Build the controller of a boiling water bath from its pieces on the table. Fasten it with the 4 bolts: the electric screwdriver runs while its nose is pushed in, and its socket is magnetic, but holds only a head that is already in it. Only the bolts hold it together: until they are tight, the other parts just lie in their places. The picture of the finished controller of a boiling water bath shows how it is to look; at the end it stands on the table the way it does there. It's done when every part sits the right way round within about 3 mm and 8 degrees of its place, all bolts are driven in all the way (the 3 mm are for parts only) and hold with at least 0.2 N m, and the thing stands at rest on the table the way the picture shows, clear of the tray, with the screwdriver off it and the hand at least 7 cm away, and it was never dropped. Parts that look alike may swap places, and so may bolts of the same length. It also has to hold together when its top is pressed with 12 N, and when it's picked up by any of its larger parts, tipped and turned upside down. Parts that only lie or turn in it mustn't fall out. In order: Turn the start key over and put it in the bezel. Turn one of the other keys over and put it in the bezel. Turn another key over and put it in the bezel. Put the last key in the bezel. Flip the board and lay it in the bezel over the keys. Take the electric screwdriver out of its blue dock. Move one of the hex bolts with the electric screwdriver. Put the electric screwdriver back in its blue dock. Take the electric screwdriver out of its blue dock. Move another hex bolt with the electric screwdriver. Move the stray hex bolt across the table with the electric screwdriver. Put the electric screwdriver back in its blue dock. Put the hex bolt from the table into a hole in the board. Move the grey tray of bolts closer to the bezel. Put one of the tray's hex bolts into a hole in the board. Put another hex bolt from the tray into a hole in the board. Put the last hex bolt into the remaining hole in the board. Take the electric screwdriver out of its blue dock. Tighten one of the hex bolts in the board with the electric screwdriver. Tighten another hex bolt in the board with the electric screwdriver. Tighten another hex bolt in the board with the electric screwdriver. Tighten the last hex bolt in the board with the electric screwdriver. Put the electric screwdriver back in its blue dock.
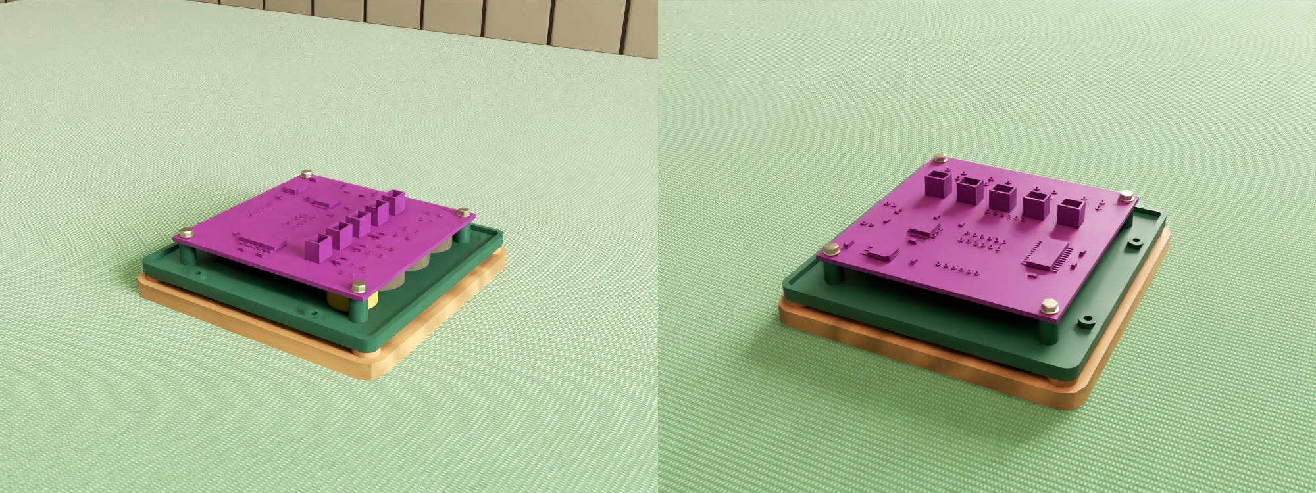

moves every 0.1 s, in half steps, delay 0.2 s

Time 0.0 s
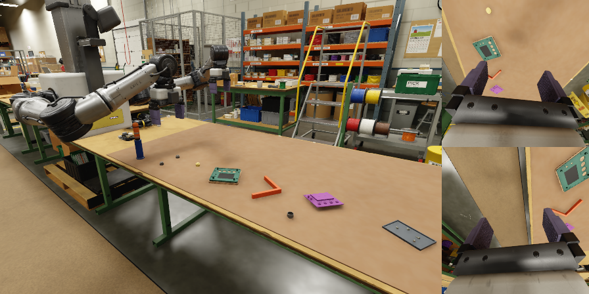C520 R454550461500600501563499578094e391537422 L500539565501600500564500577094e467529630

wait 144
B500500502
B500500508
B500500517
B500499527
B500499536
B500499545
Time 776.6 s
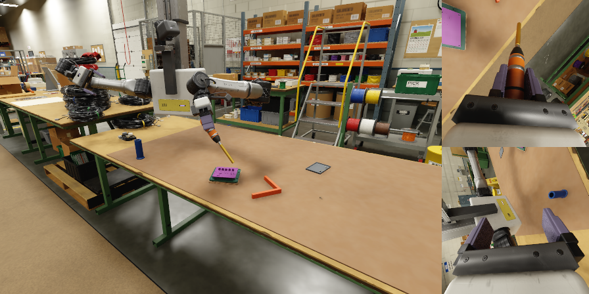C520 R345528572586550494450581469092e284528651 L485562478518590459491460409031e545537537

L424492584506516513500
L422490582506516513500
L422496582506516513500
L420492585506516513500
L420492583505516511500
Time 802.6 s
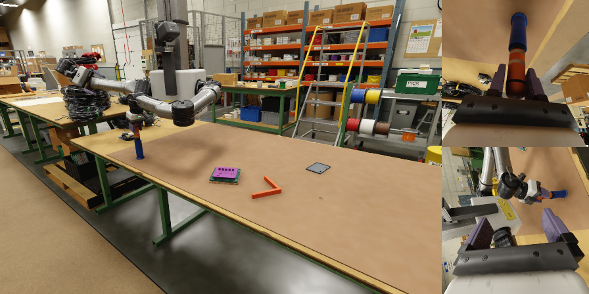C520 R345528572586550494450581469092e284529651 L380591580475595519436499423036e457557524

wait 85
L500498500500500500503
L502484500
L504466498500500500507
L505450495
L507440493500500500503
L519440488500500498500
L536448479498502496500
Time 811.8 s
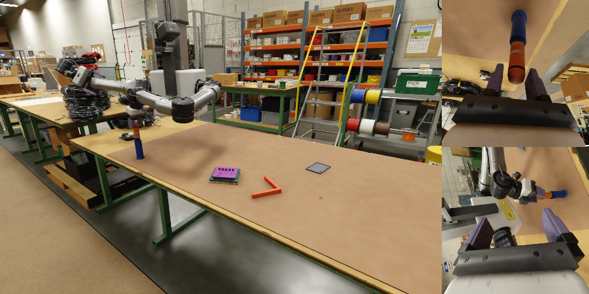C520 R345528572586550494450581469092e284529651 L381581579475595519436499423046e458551523

L562474466493504493500
L585504453489506491500
L594518448489506489500
L596518448488508487500e593492486
Re500500500 L596518448488508487500
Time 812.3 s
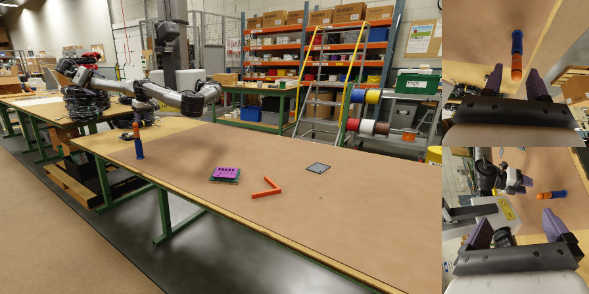C520 R345528572586550493450581469092e284529651 L399576569482597513434498425046e474546519

L596522446488506487500e600496496
Re500508498 L598524447488506487500
L598518447486506488500
L598522447488506487500
L596518448488508487500
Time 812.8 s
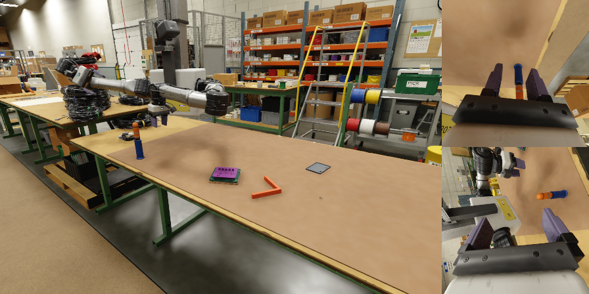C520 R345529572586550494450581469092e284529651 L425581555493600503429497430046e501546519

L596522448488508487500
L596522448486506488500
L596520448486506488500
L594518448489506489500e596494546
L594518448489506489500
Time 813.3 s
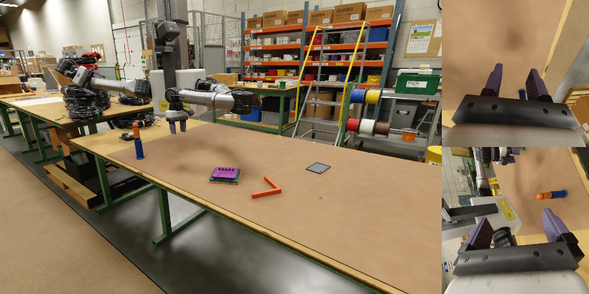C520 R345528572586550493450581469092e284529651 L454587539505599490424497435046e529546527

L596518446486506488500
L596520448486506488500
L598520447488506487500
L596518446488506487500
L596516446487506490500
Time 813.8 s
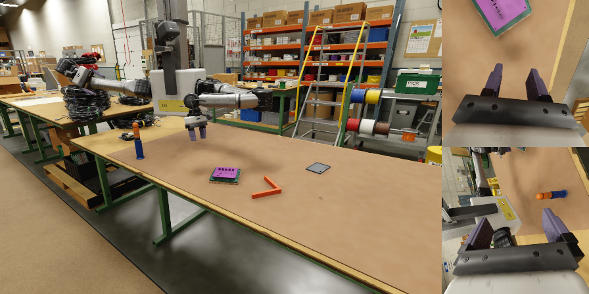C520 R345528572586550493450581469092e284529651 L478591526514597480420499440046e553546543

L596518448485508490500
L596518448485506492500
L596518448485506492500
L596516446485506492503
L596516446485506492500
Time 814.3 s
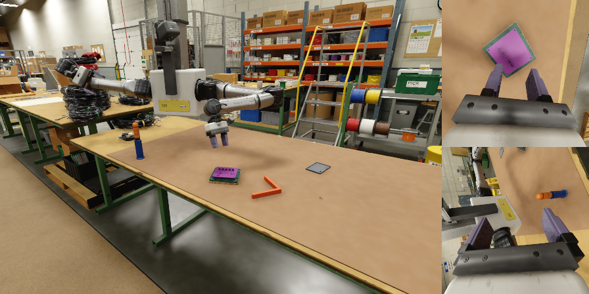C520 R345528572586550493450581469092e284529651 L505596512521592467417499445046e568546562

L594518446485506492500
L594518446485508492500
L596518444483508492495
L596518444483506494500
L594516446485506494500
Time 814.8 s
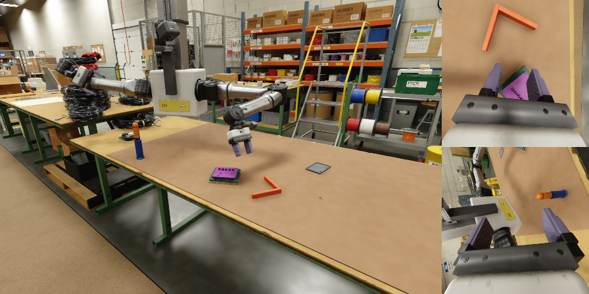C520 R345528572586550493450581469092e284529651 L534601496525584452413498451049e576544576

L592516446485506492504e509504521
L592516446485506492500
L592518446485508492500
L590514446483508494500
L590516446483506494500
